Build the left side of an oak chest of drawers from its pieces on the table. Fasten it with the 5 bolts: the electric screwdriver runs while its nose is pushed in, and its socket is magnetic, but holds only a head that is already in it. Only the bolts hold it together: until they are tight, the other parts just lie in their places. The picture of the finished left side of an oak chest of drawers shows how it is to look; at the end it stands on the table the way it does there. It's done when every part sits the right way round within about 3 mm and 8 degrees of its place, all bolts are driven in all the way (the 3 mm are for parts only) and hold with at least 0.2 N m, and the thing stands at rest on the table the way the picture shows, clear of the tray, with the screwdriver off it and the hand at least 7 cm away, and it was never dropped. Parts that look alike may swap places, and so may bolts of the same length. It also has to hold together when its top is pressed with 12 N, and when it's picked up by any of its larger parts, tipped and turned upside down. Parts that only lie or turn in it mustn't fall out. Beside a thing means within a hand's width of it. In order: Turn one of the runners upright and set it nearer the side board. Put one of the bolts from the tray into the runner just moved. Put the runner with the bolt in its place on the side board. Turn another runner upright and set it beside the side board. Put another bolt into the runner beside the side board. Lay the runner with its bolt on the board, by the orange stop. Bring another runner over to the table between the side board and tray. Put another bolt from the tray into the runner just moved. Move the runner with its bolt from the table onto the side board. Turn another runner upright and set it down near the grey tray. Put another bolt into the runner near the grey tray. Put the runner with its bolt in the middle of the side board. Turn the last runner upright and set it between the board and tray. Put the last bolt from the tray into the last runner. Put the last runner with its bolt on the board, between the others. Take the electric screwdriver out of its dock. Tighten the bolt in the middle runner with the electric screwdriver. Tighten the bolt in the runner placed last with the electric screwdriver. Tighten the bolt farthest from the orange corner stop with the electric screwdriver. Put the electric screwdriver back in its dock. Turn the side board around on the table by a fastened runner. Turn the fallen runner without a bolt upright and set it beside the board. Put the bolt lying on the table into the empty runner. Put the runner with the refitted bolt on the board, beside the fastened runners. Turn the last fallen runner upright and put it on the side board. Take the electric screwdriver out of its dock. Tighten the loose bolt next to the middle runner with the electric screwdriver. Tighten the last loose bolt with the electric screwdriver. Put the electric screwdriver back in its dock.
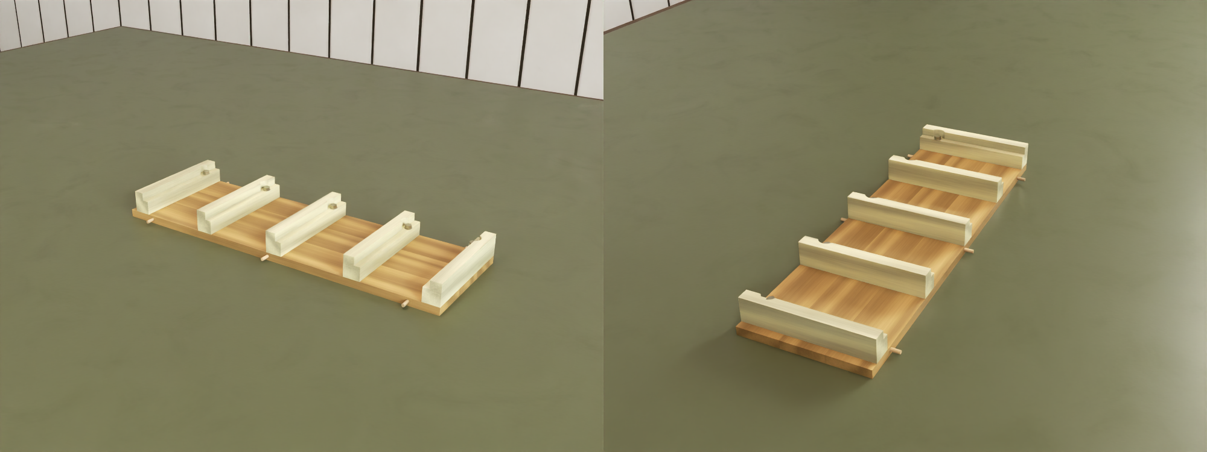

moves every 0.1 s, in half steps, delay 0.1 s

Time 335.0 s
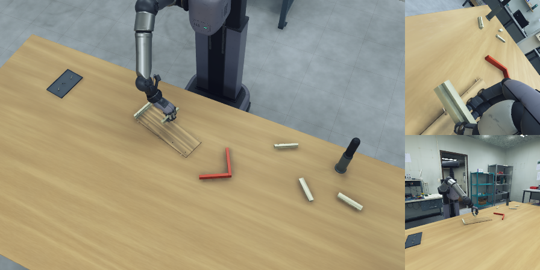C557 R457872514502600499586498449010t512526605i518550605m503548605r490544602e440782583

B505509500
B505510500
Rr501498499 B506511500
B506512500
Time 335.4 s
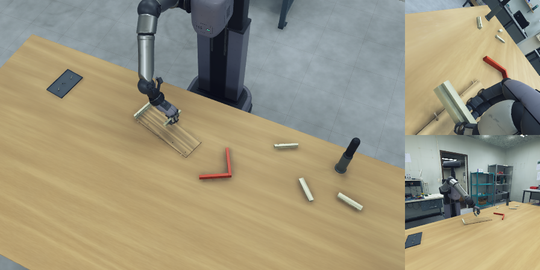C557 R460872510502600499587498450010t512526605i518550605m503548605r489545602e443782579

B507512500
B507513500
B508514500
B508514500
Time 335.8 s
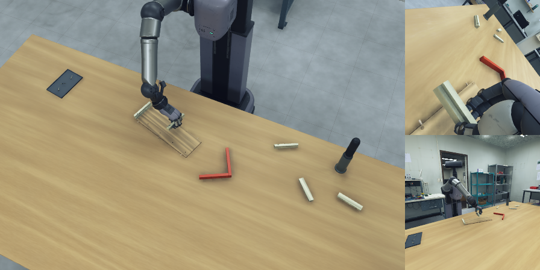C557 R464872504502600499587498450010t512526605i518550605m503548605r490545602e447782574

R503500500 B508514500
B508514500
B508515500
B508515500
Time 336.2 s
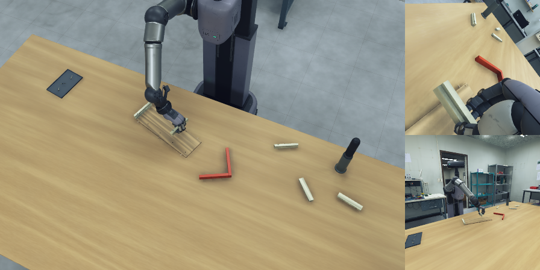C557 R468872499502600499587498450010t512526605i518550605m503548605r490545602e451782568

B508515500
B508514500
Rt500512496 B507514500
B507514500
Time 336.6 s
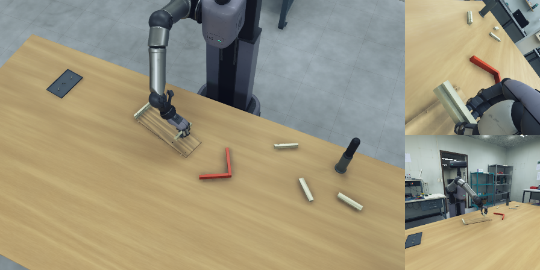C557 R472872493502600499587498450010t512526605i518550605m503548605r490545602e455782562

B507514500
B507513500
B507512500
B506511500
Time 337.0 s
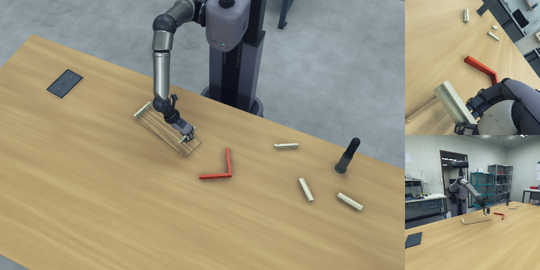C557 R476872488502600499587498450011t512526604i518549605m503548605r490545602e459782557

B506510500
B505509500
B505509500
B504508500
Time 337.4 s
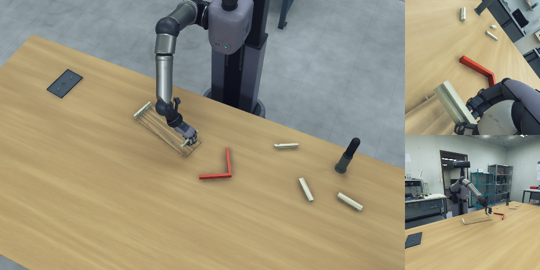C557 R479872484502600499587498450011t512526604i518549605m503548605r490545602e462782553

B503506500
B503505500
B502504500
B502503500
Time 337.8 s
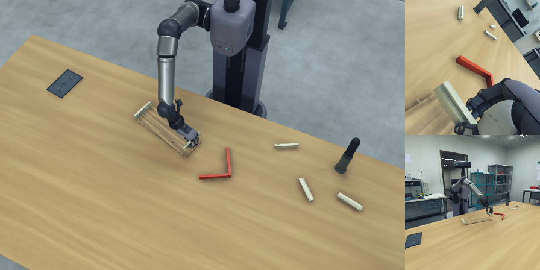C557 R480872482502600499587498450011t512526604i518549605m503548605r490545602e463782551

hold
Rr500498499
hold
hold
